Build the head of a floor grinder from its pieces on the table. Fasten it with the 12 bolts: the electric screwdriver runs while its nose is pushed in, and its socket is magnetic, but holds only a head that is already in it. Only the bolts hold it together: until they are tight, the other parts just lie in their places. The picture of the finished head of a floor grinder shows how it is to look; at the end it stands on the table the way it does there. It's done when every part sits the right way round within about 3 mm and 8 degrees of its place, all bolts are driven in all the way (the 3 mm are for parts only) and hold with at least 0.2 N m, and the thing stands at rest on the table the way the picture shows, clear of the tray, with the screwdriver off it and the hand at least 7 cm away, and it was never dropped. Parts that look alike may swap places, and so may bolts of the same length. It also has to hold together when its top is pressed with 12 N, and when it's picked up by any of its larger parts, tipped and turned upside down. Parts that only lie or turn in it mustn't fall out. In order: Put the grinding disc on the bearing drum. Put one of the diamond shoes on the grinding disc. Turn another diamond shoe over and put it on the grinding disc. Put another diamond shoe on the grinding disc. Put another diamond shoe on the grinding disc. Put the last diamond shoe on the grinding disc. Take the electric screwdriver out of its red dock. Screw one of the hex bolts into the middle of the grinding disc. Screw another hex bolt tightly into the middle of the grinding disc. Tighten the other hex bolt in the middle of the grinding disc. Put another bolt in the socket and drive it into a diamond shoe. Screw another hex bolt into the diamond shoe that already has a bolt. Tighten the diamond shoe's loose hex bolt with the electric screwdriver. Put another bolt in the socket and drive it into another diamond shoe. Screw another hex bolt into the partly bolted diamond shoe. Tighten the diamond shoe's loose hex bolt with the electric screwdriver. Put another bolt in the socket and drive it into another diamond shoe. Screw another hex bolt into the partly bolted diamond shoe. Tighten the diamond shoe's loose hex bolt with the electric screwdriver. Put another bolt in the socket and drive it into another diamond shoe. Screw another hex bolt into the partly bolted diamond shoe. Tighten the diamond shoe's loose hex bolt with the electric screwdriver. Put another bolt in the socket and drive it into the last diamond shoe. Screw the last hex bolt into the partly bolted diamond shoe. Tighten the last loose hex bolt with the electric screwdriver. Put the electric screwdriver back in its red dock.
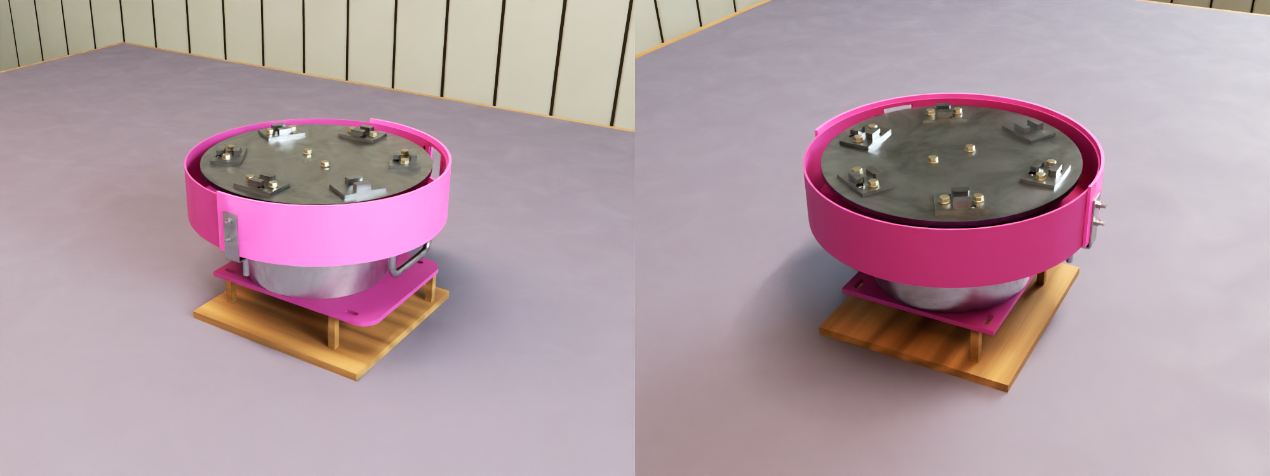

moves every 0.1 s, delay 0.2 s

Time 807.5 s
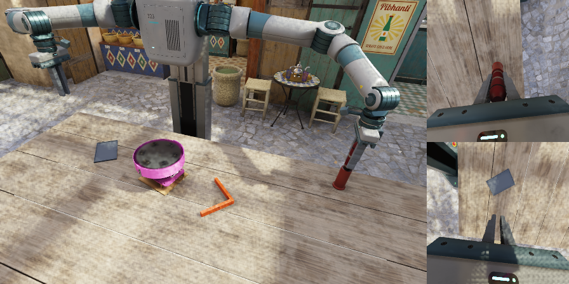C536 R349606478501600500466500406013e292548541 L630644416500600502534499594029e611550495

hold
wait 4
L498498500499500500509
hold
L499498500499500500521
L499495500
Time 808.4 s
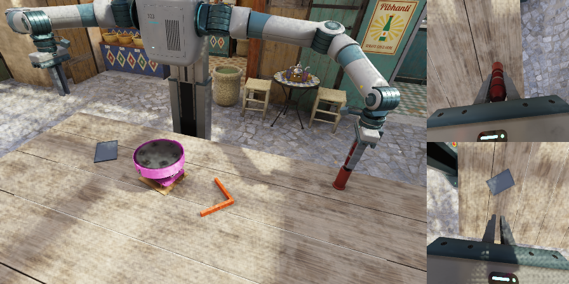C536 R349606478501600500466500406013e292548541 L630644416500600502534498594029e611550494

L500490501500500500509
L499478502e501496503
L499466501
L499452501
L500444501
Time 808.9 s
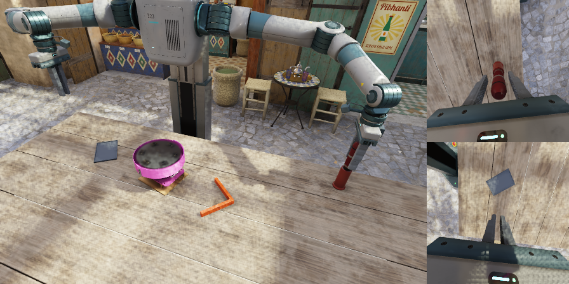C536 R349606478501600500466500406013e292548542 L630640416500600501534499594060e611550495

L500441501
L500445502
L499456502
L499469502
L499482502
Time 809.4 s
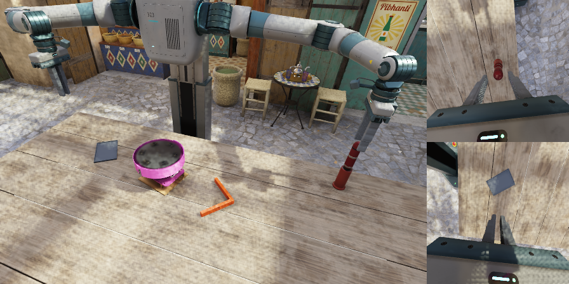C536 R349606478501600500466500406013e292547542 L630618416500600501534499594060e612549499

hold
hold
hold
hold
hold
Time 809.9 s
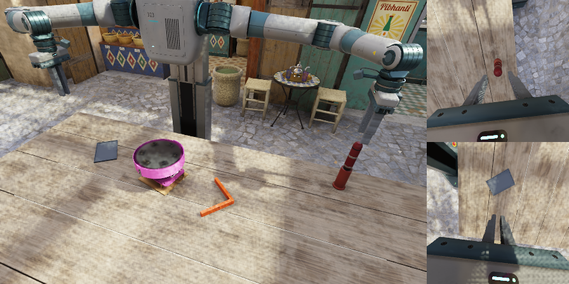C536 R349606478501600500466500406013e292547542 L630613416500600501534499594060e612548499

hold
hold
hold
hold
hold
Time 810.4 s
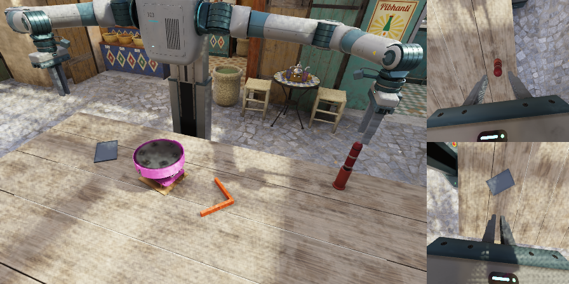C536 R349606478501600500466500406013e292547542 L630613416500600501534499594060e612548499

hold
hold
hold
hold
hold
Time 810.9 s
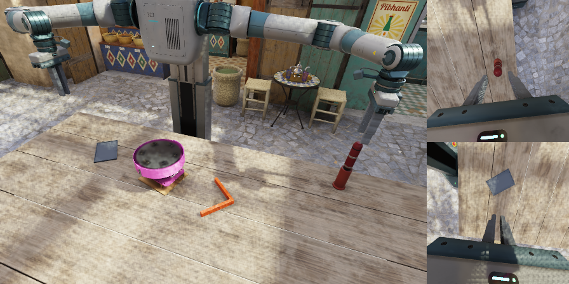C536 R349606478501600500466500406013e292547542 L630613416500600501534499594060e612548499

done
